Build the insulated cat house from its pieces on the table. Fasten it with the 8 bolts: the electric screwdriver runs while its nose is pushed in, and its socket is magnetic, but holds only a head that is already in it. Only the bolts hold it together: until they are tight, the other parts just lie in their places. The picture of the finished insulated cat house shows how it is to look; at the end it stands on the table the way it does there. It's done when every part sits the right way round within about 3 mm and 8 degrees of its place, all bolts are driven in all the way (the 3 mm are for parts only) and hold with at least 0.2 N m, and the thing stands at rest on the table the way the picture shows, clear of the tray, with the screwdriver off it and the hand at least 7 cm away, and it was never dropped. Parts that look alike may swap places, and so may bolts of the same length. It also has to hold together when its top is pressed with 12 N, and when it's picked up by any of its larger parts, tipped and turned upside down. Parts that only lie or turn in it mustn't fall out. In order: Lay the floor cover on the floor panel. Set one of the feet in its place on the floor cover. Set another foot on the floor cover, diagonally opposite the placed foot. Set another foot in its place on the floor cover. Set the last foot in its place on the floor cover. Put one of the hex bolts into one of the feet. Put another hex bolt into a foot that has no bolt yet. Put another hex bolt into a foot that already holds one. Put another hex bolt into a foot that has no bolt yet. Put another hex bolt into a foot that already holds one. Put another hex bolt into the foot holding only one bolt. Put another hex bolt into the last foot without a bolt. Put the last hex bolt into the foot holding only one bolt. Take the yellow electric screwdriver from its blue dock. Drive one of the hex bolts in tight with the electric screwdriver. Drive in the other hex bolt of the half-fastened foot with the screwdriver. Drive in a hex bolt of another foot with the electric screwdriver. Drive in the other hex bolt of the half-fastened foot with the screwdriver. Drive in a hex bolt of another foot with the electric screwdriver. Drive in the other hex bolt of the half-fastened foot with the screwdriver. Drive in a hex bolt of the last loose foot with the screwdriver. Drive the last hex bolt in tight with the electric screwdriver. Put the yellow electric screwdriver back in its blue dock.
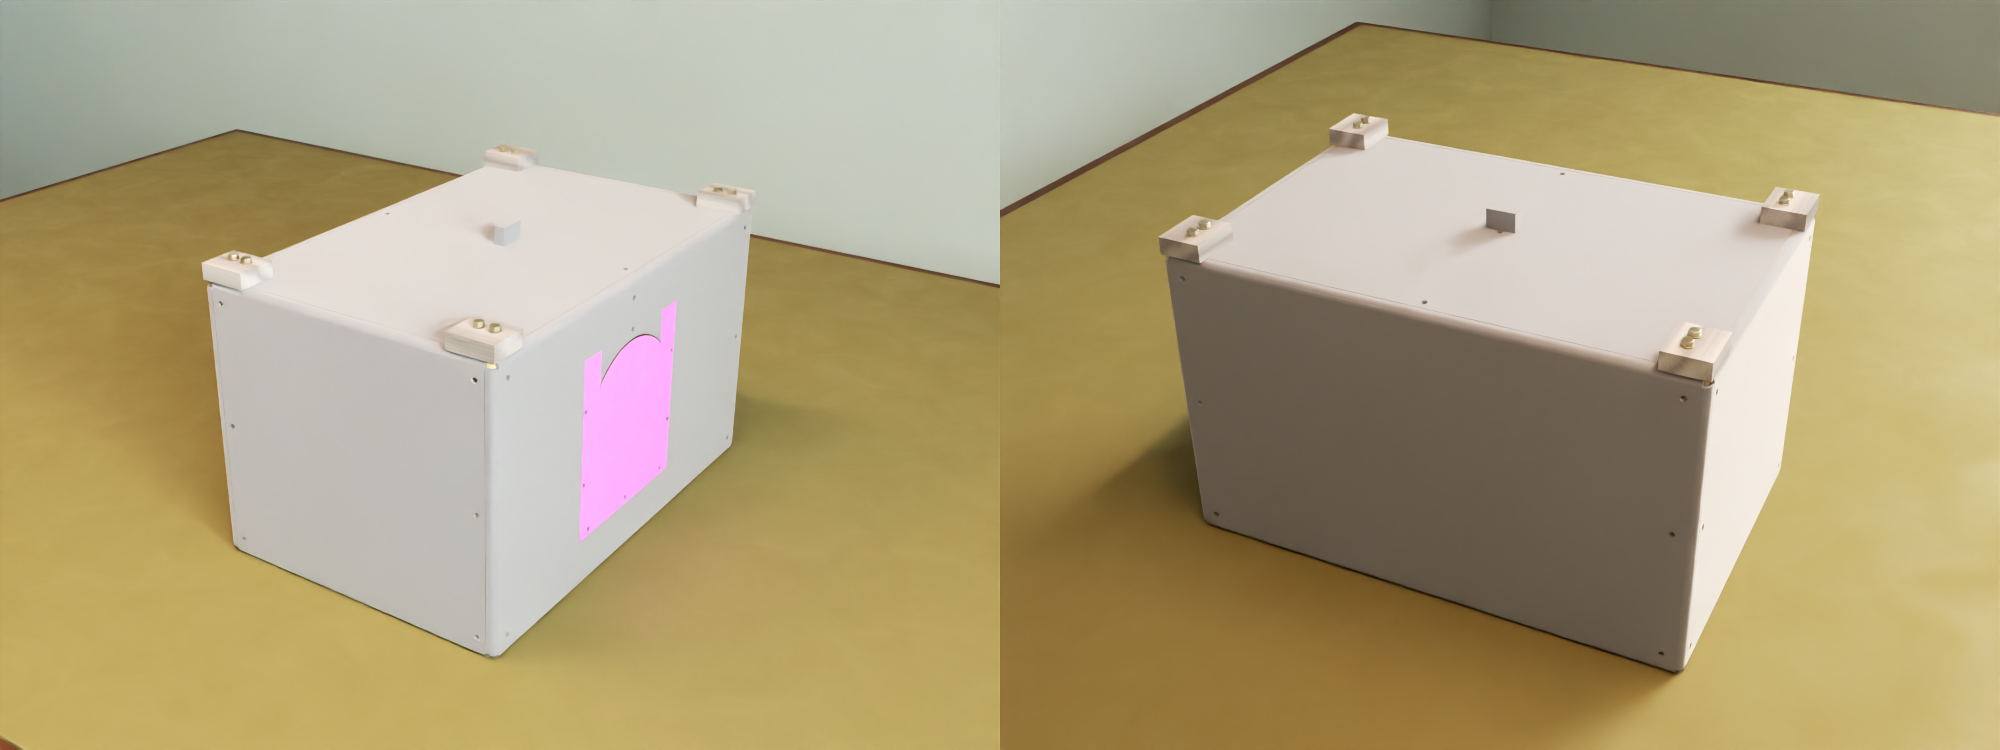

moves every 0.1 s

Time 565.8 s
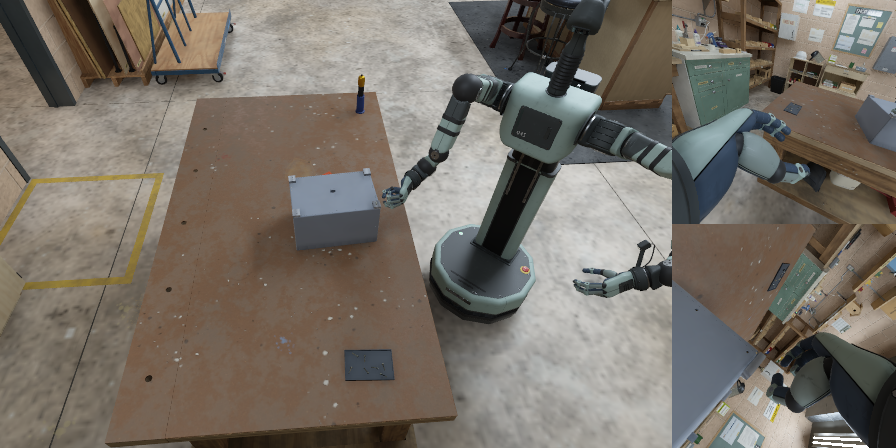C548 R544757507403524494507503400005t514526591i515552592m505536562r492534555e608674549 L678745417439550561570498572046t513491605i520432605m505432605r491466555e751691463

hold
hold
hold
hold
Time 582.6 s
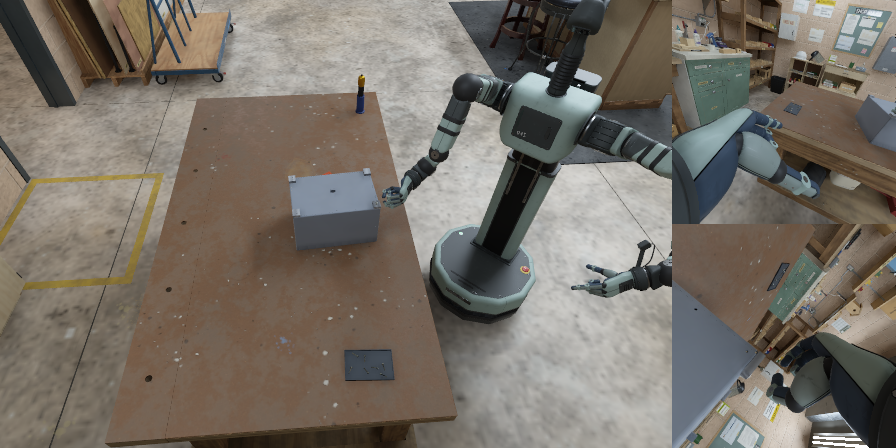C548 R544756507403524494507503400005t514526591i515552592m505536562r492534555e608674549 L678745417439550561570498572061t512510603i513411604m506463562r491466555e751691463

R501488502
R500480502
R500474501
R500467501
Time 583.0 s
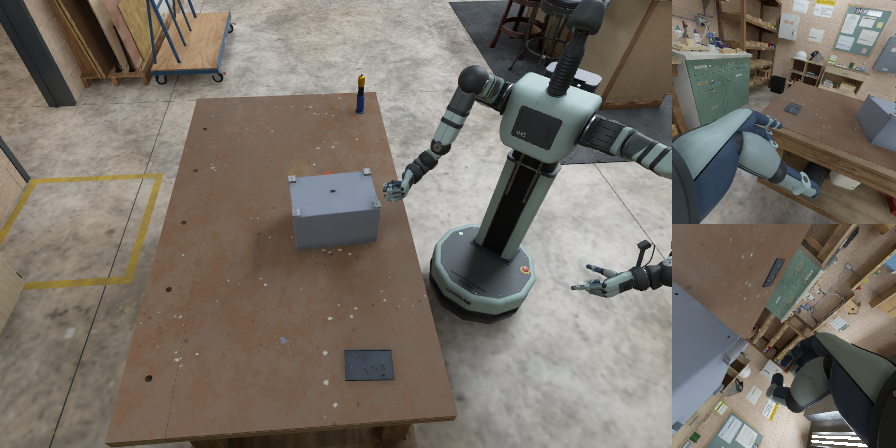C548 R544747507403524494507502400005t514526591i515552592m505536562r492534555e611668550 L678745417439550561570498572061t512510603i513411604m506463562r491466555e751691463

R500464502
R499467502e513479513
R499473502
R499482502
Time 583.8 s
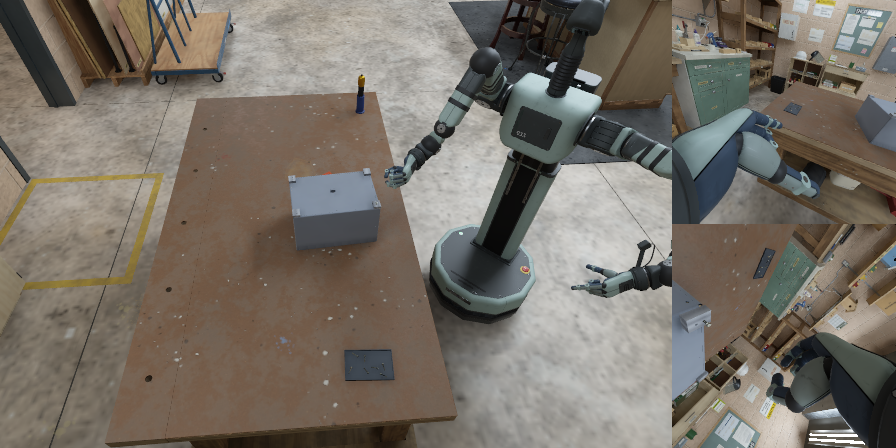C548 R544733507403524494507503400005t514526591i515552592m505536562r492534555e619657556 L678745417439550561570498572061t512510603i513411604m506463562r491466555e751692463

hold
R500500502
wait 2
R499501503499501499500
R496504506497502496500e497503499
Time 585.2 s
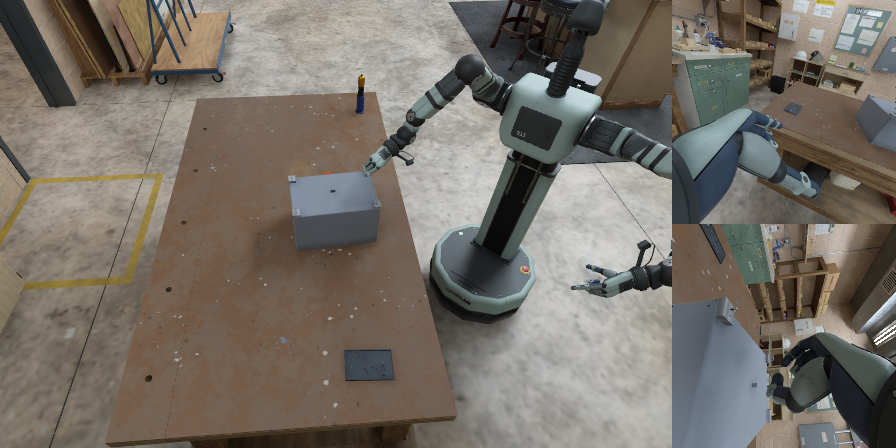C548 R529748530438578492457458420005t514526591i515552592m505536562r492534555e609663557 L678745417439550561570498572061t512510603i513411604m506463562r491466555e751692463

R482506544469520469500e483514503
R486501543470520470500e483514503
R488496541471520472500e484513503
R491492537473520475500e486512503
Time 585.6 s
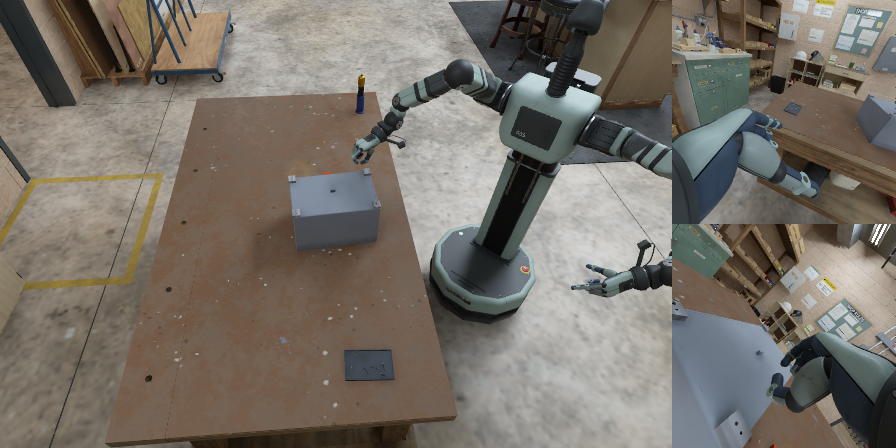C548 R524749545465590472424456452005t514526591i515552592m505536562r492534555e602668559 L678744417439550561570498572061t512510603i513411604m506463562r491466555e751692463

R494490534475518477500e487512504
R496488529478516480500e489511503
R498488525481513483500e491509503
R499490519486511486500e493507502
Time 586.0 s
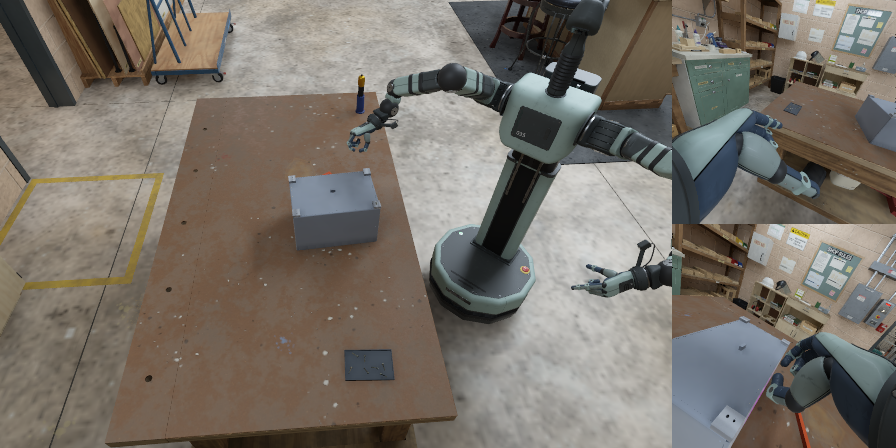C548 R523744557484584448404474488005t514526591i515552592m505536562r492534555e597672561 L678745417439550561570498572061t512510603i513411604m506463562r491466555e751692463

R500492514490508490500e495506501
R500494508494504495500
R500497504497502498500
R500499502
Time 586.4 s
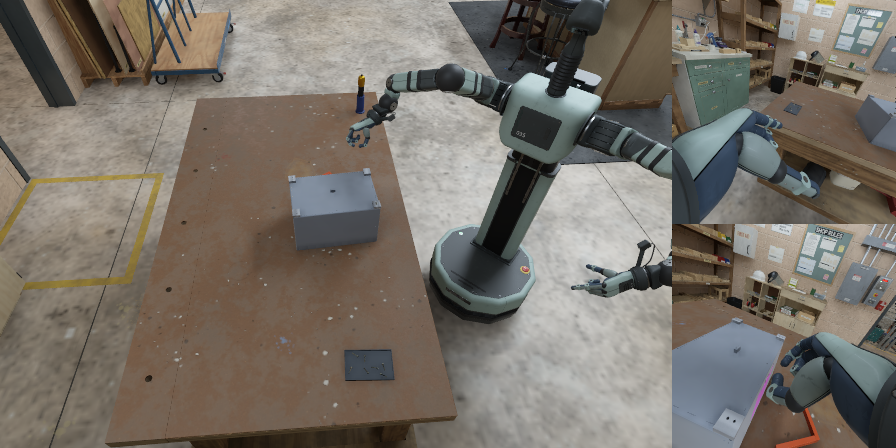C548 R523742560486581443402480496005t514526591i515552592m505536562r492534555e596673562 L678745417439550561570498572061t512510603i513411604m506463562r491466555e751692463

hold
hold
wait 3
B502502494
B506506483
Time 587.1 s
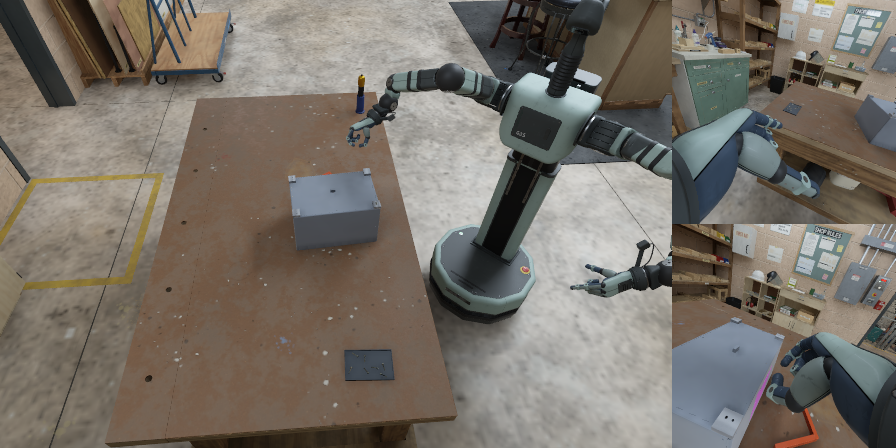C548 R523742561485581443402480497005t514526591i515552592m505536562r492534555e596673562 L676744417439550561570498571061t512510603i513411604m506463562r491466555e750692462

B512511468
R500500499 B518515455
B522519443
B526522434
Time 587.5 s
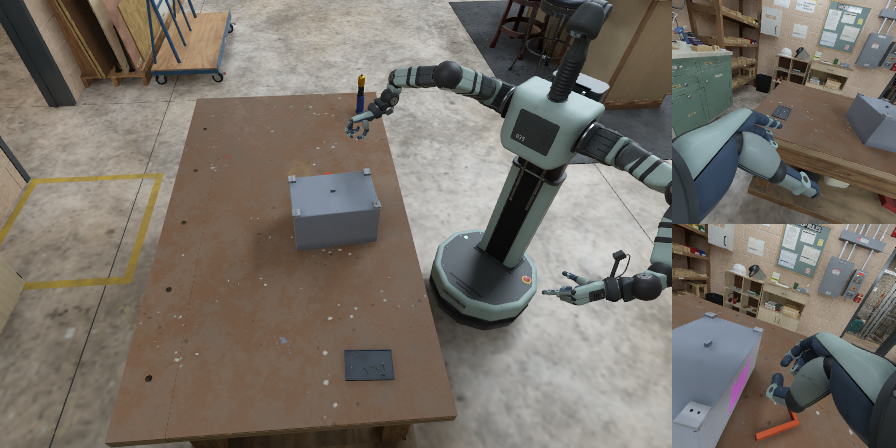C548 R522742575478581445403480510005t514526591i515552592m505536562r492534555e595673565 L653745412448550569580498561061t512510603i513411604m506463562r491466555e735692448

B528524428
B529525425
B530525423
B529523426
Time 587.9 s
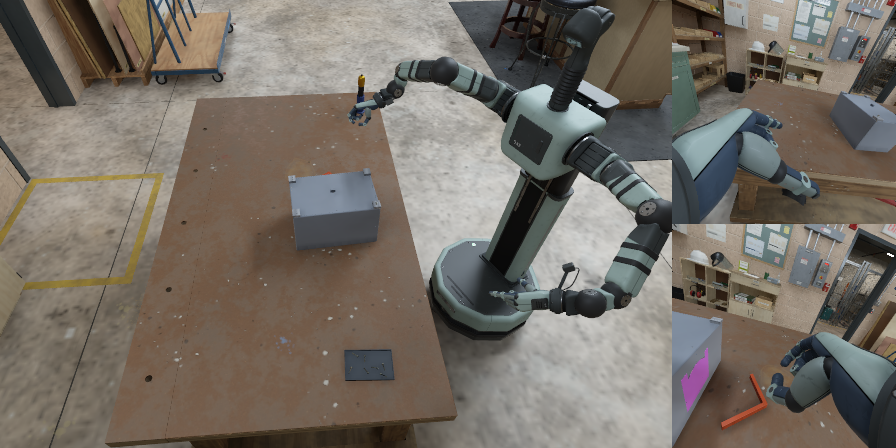C548 R524742598466581452407480531005t514526591i515552592m505536562r492534555e593673572 L617745409465550579591498542061t512510603i513411604m506463562r491466555e706692427

B526522432
B522519442
B518516453
B513511466
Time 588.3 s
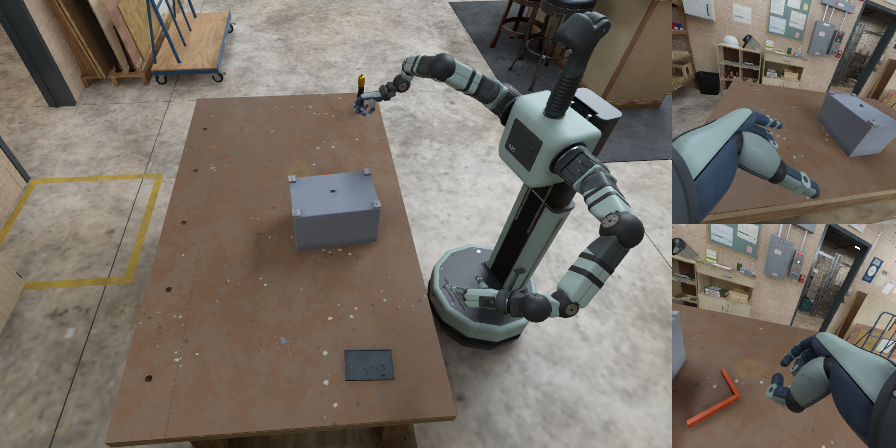C548 R529742614459581458413480546005t514526591i515552592m505536562r492534555e593673579 L590745413478550584596498527061t512510603i513411604m506463562r491466555e679692416

B507506481
B503504491
B502506488
B503513475
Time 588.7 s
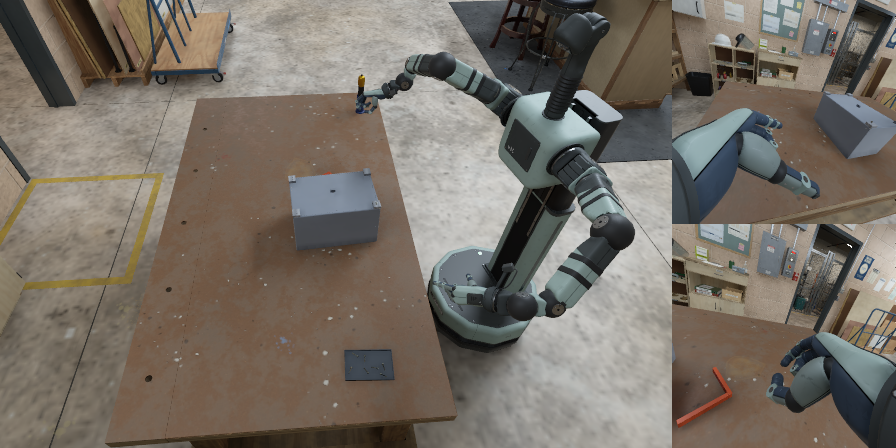C548 R532742619457581459415480549005t514526591i515552592m505536562r492534555e594672580 L584744415481551584597498523061t512510603i513411604m506463562r491466555e672692414

B506520459
B509527446
B511531436
B512535428
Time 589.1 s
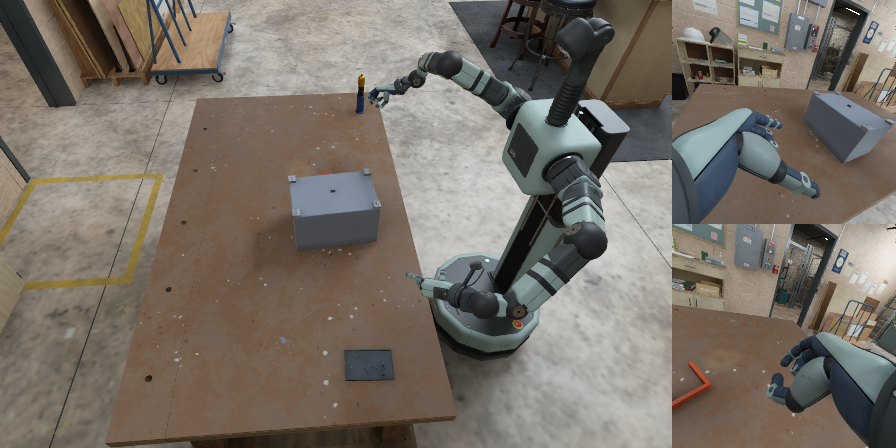C548 R543742629452581465423480560005t514526591i515552592m505536562r492534555e600673583 L568745420493550586600498509061t512510603i513411604m506463562r491466555e653692407

B513537424
B513537424
B513535427
B512533432
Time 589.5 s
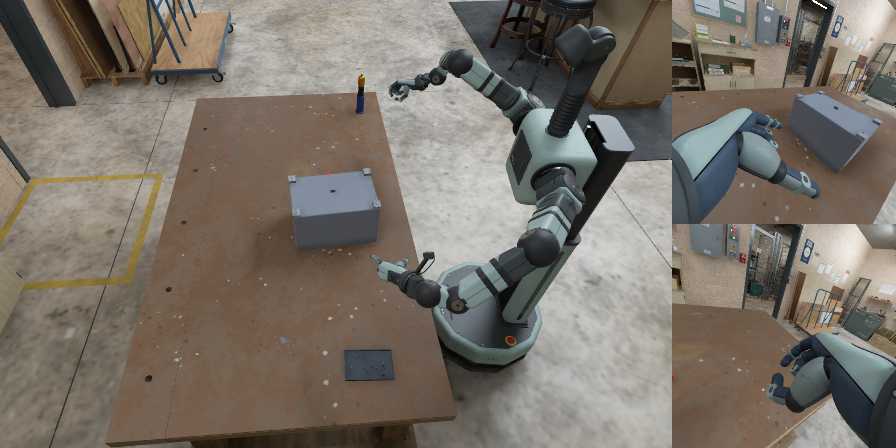C548 R565742643446581477438480576005t514526591i515552592m505536562r492534555e610673585 L543745434512550586599498487061t512510603i513411604m506463562r491466555e623692402

B510529440
B508524451
B506517465
B503510480
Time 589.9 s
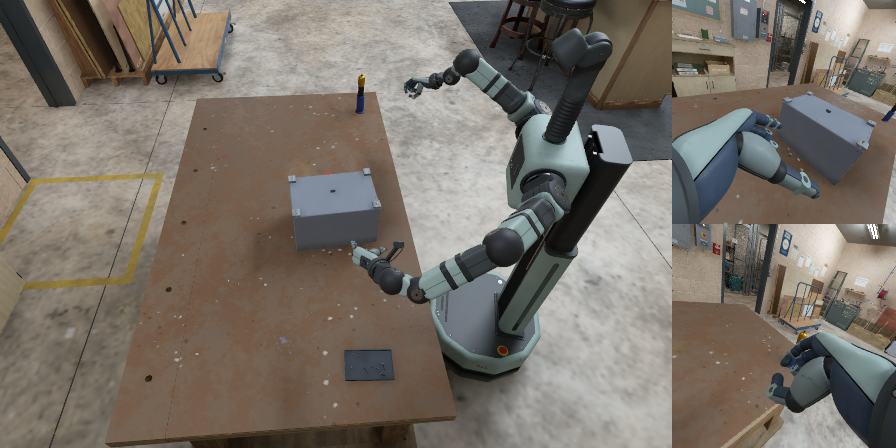C548 R581742649443581486450480584005t514526591i515552592m505536562r492534555e617673586 L527745446525550583596498472061t512510603i513411604m506463562r491466555e603692403

hold
hold
hold
hold
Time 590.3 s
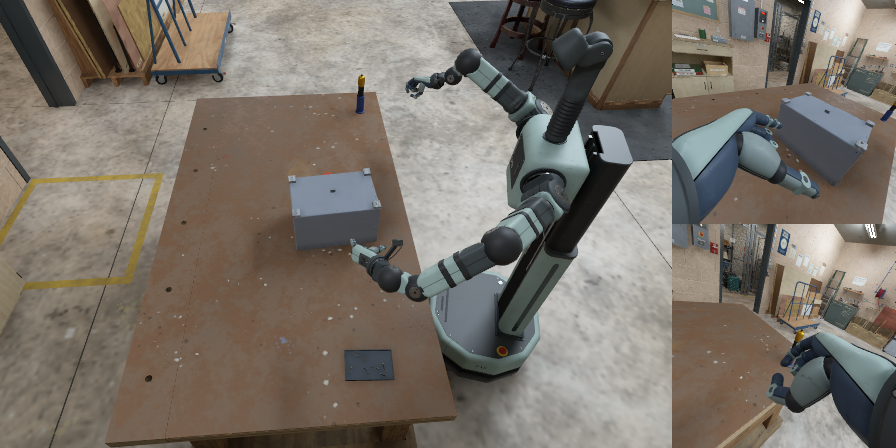C548 R582742650443581486451480585005t514526591i515552592m505536562r492534555e617673586 L528744447525551583596498472061t512510603i513411604m506463562r491466555e602692403

hold
hold
hold
hold
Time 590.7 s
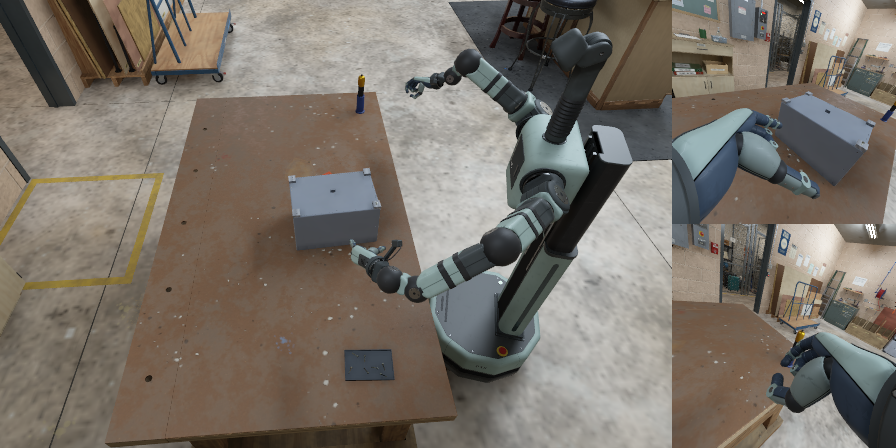C548 R581742650443581486450480585005t514526591i515552592m505536562r492534555e617673586 L527745447525550583596498472061t512510603i513411604m506463562r491466555e602692403

hold
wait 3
Lt500495501i500501500
L502498500499499500500t500493501i499504501
L503498499498499500500t500493501i499505501
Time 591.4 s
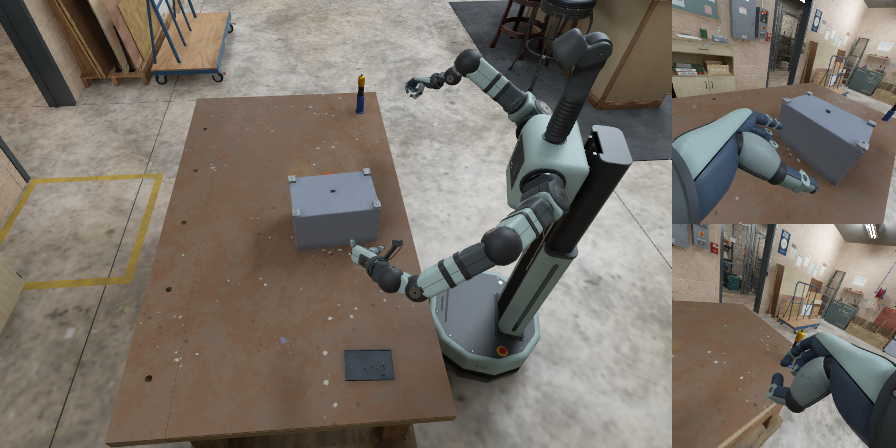C548 R581742650443581486450480585005t514526591i515552592m505536562r492534555e617673586 L527744446525551582596498473054t513505604i513413604m506463562r491466555e602691403

L503498495496497499500t500494497i500507500
L503500491494495499500t500494494i500508496
L503503485492493499500t500492491i500509492
L504507479490492499500t500496494i500505493
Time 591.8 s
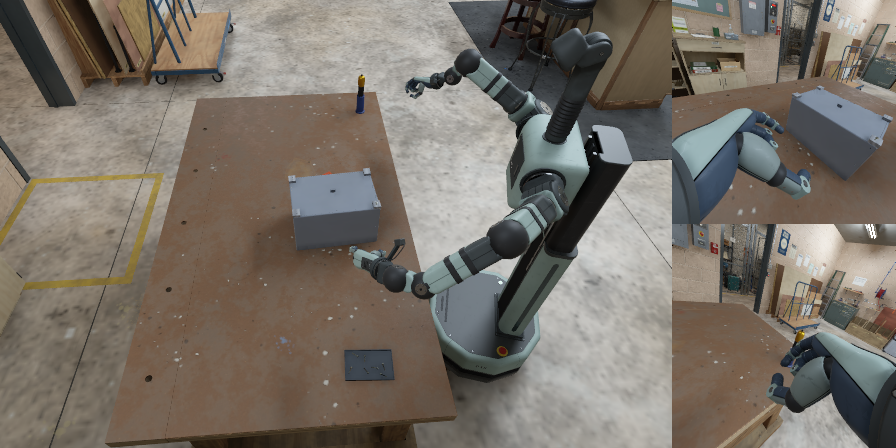C548 R582742650443581486451480585005t514526591i515552592m505536562r492534555e617673586 L528745443520557580598495479042t513498599i513424601m506463562r491466555e604686403

L505513474488491498500t500495493i500505492
L504518470486490498500t500494494i500506493
L502522466485490498500t501491495i501509495
L500524465484489498500t501489497i501510497
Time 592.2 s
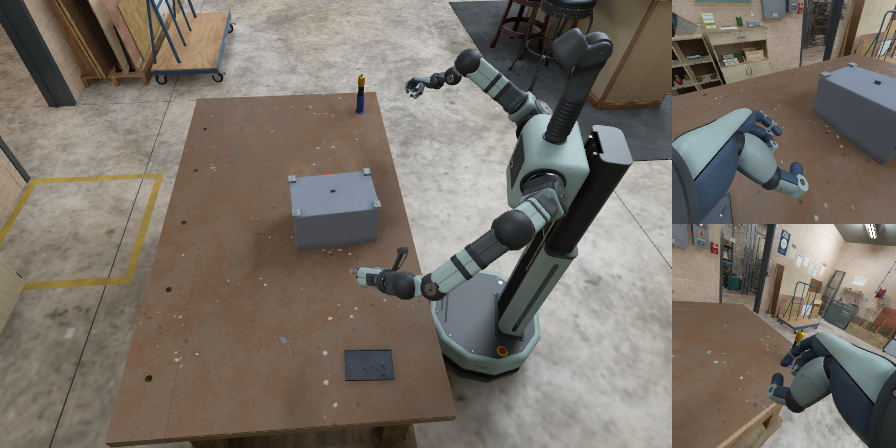C548 R582742650443581486451480585005t514526591i515552592m505536562r492534555e617673586 L528754428510572568599489496028t513489591i513433592m506463562r491466555e605680405

L500526464484489498500t501490499i501510500
L501527463484489498500t501490499i501510500
L501528462484488498500t500492500i501511500
L500529462484488498500i501505500
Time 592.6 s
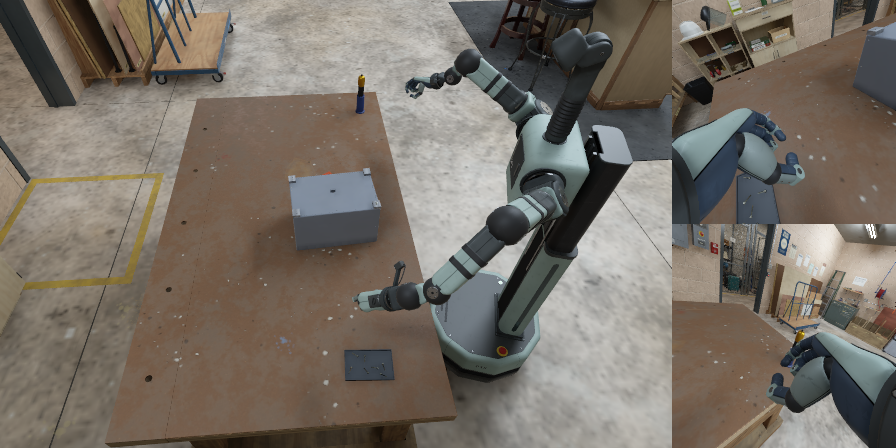C548 R582742650443581486451480585005t514526591i515552592m505536562r492534555e617673586 L528765414504584553598487513012t514478590i514444592m506463562r491466555e603679408

L500531462483488498500t501496500i501505500
L499531464484489498500t501495500
L500530465484489498500t500502499i501505498
L500530465484488498500t500494496i502512494m500500497r500500498
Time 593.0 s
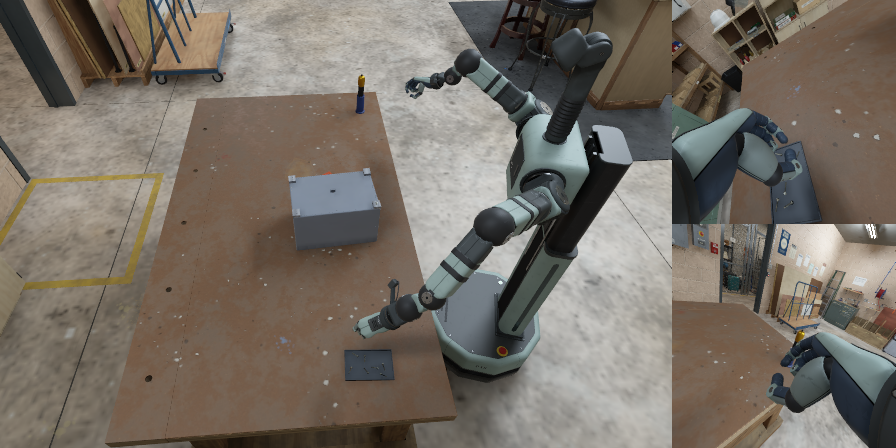C548 R581742650443581486450480585005t514526591i515552592m505536562r492534555e617673586 L527780395499595530593490534005t515474590i516450591m506463562r491466555e597683411

L500531466484488498500t501487492i503517490
L500533466484488498500t502485492r500500497
L501532471485489498500t500505503i498491505r501500500
L503530475487490498500t500504504m500500502r500500502
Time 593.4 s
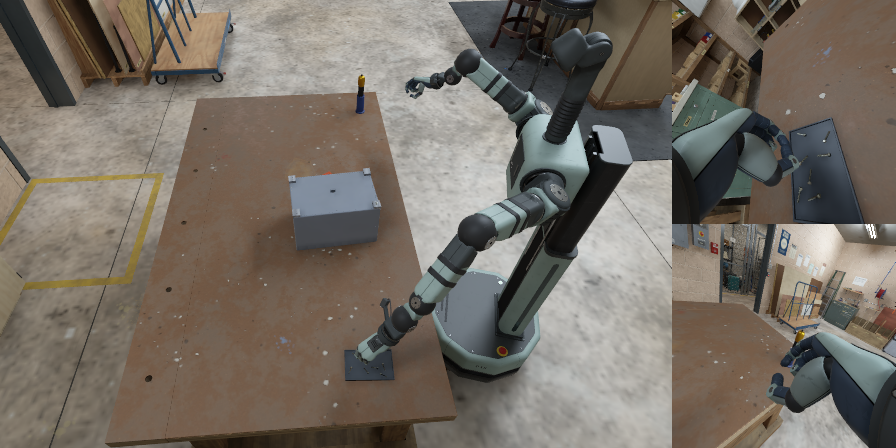C548 R582742650443581486451480585005t514526591i515552592m505536562r492534555e617673586 L527793382499599511587495549000t515468587i517458587m506463560r491466553e591693415

L503523483490493499500
L503516489493495499500
L502508496m499500501
L501502499
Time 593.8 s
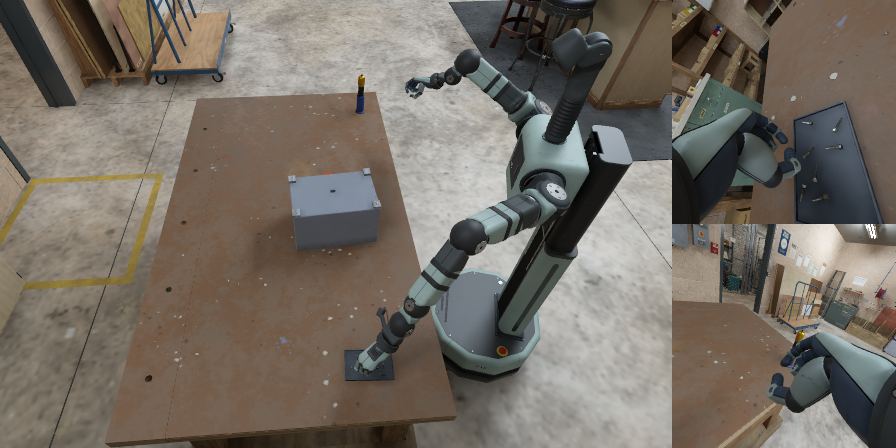C548 R581742650443581486450480585005t514526591i515552592m505536562r492534555e617673586 L527801377501600501583499556003t515472591i515450592m505463562r491466555e588701417

hold
hold
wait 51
L502503500499499500500
L502507500
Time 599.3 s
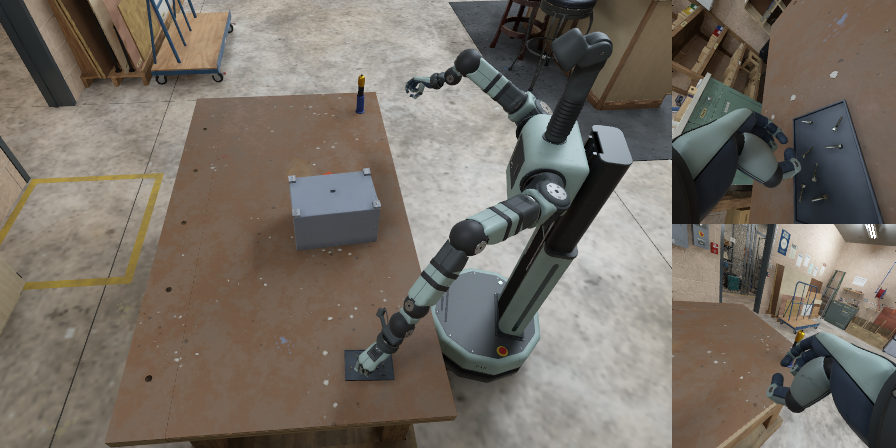C548 R582742650443581486451480585005t514526591i515552592m505536562r492534555e617673586 L527801376501600500583499556003t515472591i515450592m505463562r491466555e588701417

L502511501
L502515500500499501500
L503517500
L502516499500499500500
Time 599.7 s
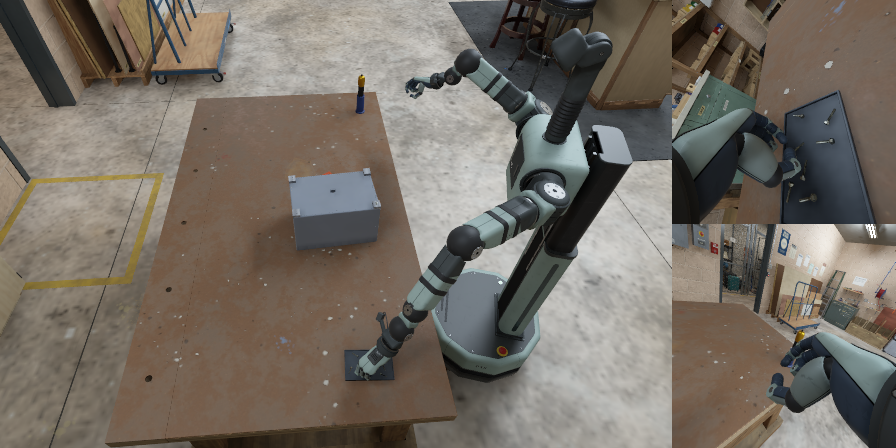C548 R581742650443581486450480585005t514526591i515552592m505536562r492534555e617673586 L528808376500600500582500557003t515472591i515450592m505463562r491466555e587707417

L502512500
L502507500
L502503501
hold
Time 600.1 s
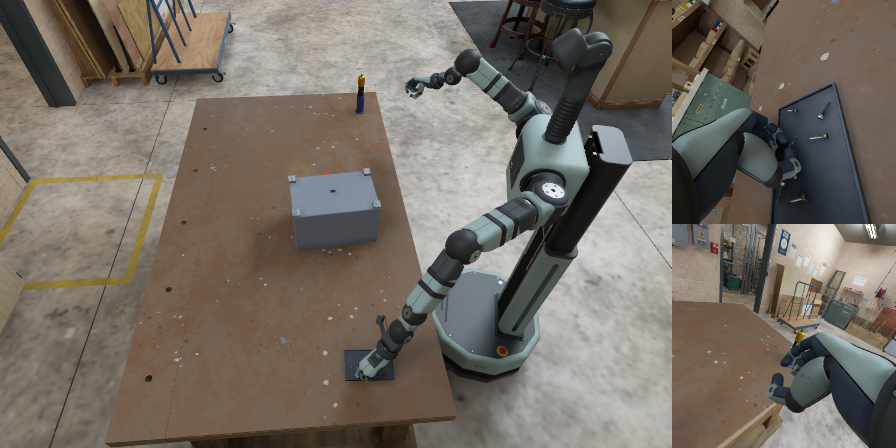C548 R581742650443581486450480585005t514526591i515552592m505536562r492534555e617673586 L528812376500600500582500558003t515472591i515450592m505463562r491466555e587711418

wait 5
L501499500
L501500500
L500501500
L500501500
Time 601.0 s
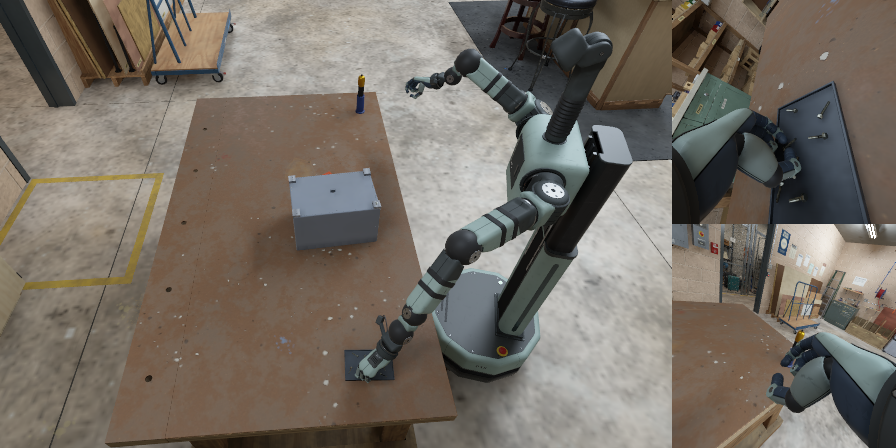C548 R582742650443581486451480585005t514526591i515552592m505536562r492534555e617673586 L528812376500600500582500558003t515472591i515450591m505463562r491466555e587711418

L500501500
L501499500
hold
hold
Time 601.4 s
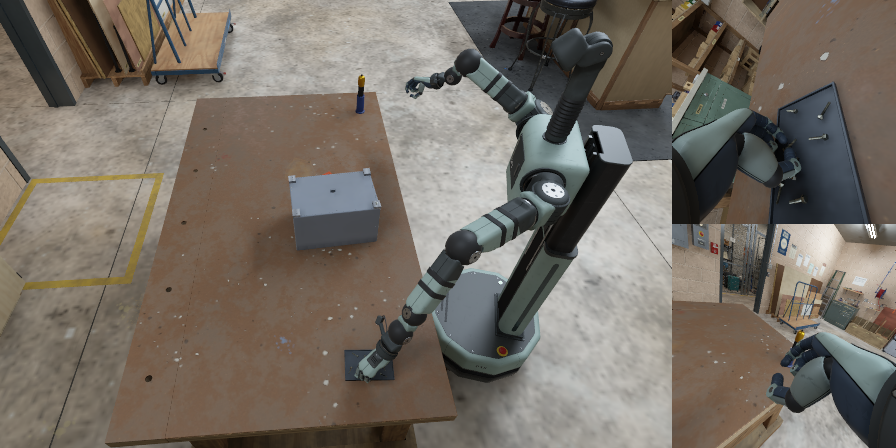C548 R582742650443581486451480585005t514526591i515552592m505536562r492534555e617673586 L528812376500600500582500558003t515472591i515450591m505463562r491466555e587712418

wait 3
Li500499501
hold
hold
L501500501
L501501500
L501502500
Lt500497500i500503501
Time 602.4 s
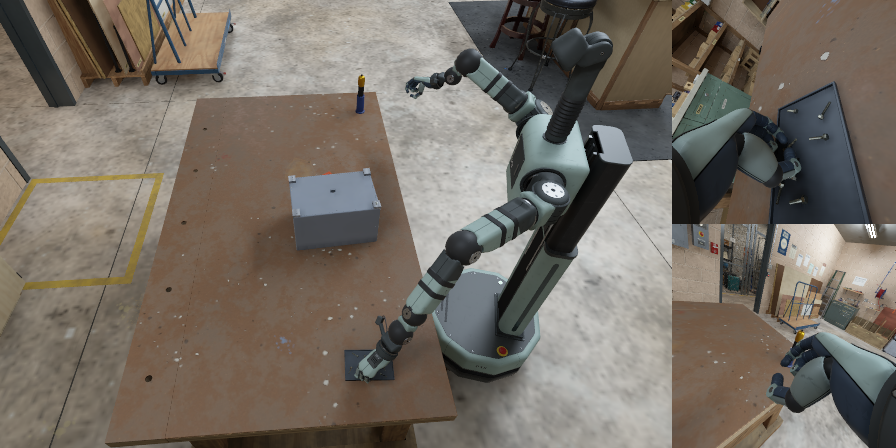C548 R582742650443581486451480585005t514526591i515552592m505536562r492534555e617673586 L528812376500600500582500558003t515472590i515450591m505463562r491466555e587712418

Lt500495500i500504501
L501502501500500500500i500505500
Lt500496500i501505500
Lt500497500i501504500
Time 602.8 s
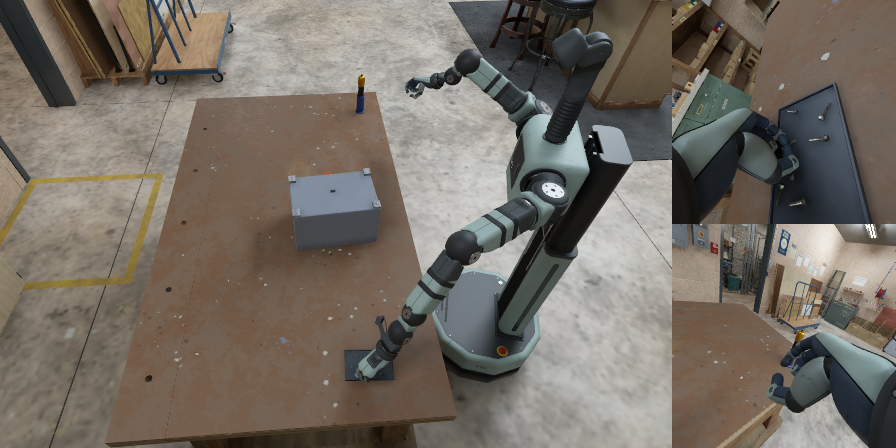C548 R582742650443581486451480585005t514526591i515552592m505536562r492534555e617673586 L527812376500600499582501558000t515467590i516455591m505463562r491466555e587712418

Lt500502500i500500501
Lt500499499i500501499
Lt500498498i500502498m501500497r500500497
hold
